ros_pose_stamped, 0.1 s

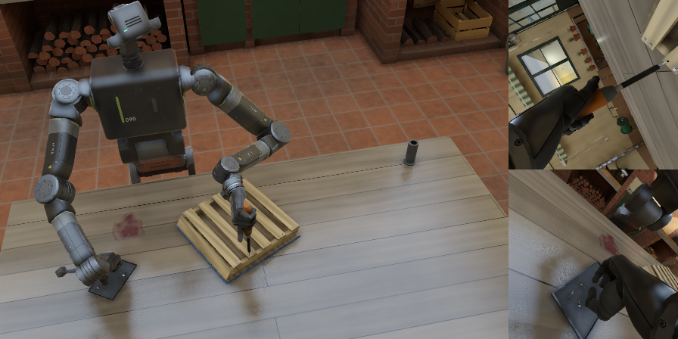R 452 -186 20, -5 1 -100, -99 13 5, 2, tips 17 35 106, 18 60 108, 7 43 74, -10 40 66, -22 39 59. L 521 325 217, 58 76 -30, -78 62 7, 0, tips 66 -96 78, 21 -30 73, 6 -28 62, -11 -27 55, -28 -40 70. Base. Camera 1534 163 1415, -72 10 -68, 18 98 -4
right_pose: {position: {x: 0.4516, y: -0.1865, z: 0.0196}, orientation: {x: 0.658, y: -0.752, z: -0.020, w: 0.018}}
right_gripper: {position: 0.0021}
right_thumb: {thumb_x: 0.0175, thumb_y: 0.0345, thumb_z: 0.1061}
right_index: {index_x: 0.0181, index_y: 0.0599, index_z: 0.1080}
right_middle: {middle_x: 0.0066, middle_y: 0.0433, middle_z: 0.0740}
right_ring: {ring_x: -0.0096, ring_y: 0.0404, ring_z: 0.0659}
right_little: {little_x: -0.0216, little_y: 0.0388, little_z: 0.0593}
left_pose: {position: {x: 0.5213, y: 0.3248, z: 0.2174}, orientation: {x: -0.331, y: 0.737, z: 0.280, w: 0.519}}
left_gripper: {position: 0.0000}
left_thumb: {thumb_x: 0.0657, thumb_y: -0.0958, thumb_z: 0.0783}
left_index: {index_x: 0.0208, index_y: -0.0304, index_z: 0.0728}
left_middle: {middle_x: 0.0057, middle_y: -0.0282, middle_z: 0.0617}
left_ring: {ring_x: -0.0111, ring_y: -0.0271, ring_z: 0.0554}
left_little: {little_x: -0.0279, little_y: -0.0403, little_z: 0.0699}
base: {forward: 0.0000, left: 0.0000, turn_left: 0.000}

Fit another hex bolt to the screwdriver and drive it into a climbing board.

right_pose: {position: {x: 0.4516, y: -0.1866, z: 0.0196}, orientation: {x: 0.658, y: -0.752, z: -0.020, w: 0.018}}
right_thumb: {thumb_x: 0.0175, thumb_y: 0.0352, thumb_z: 0.1061}
right_index: {index_x: 0.0180, index_y: 0.0593, index_z: 0.1079}
right_middle: {middle_x: 0.0066, middle_y: 0.0432, middle_z: 0.0739}
right_ring: {ring_x: -0.0097, ring_y: 0.0406, ring_z: 0.0657}
right_little: {little_x: -0.0211, little_y: 0.0394, little_z: 0.0586}
left_pose: {position: {x: 0.5209, y: 0.3257, z: 0.2140}, orientation: {x: -0.331, y: 0.738, z: 0.280, w: 0.517}}
left_thumb: {thumb_x: 0.0643, thumb_y: -0.0954, thumb_z: 0.0801}
left_index: {index_x: 0.0209, index_y: -0.0295, index_z: 0.0684}
left_middle: {middle_x: 0.0056, middle_y: -0.0307, middle_z: 0.0589}
left_ring: {ring_x: -0.0114, ring_y: -0.0283, ring_z: 0.0526}
left_little: {little_x: -0.0279, little_y: -0.0405, little_z: 0.0683}
